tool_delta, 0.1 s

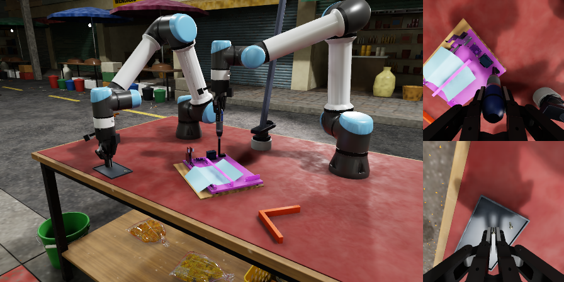R -420 449 1105, 0 100 0, 24 0 97, 6. L 34 276 1190, -1 100 0, 30 1 95, 29. Camera 482, 0 31 95, 100 0 0

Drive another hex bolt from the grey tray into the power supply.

R500499502500500500494 L500499504500500500471
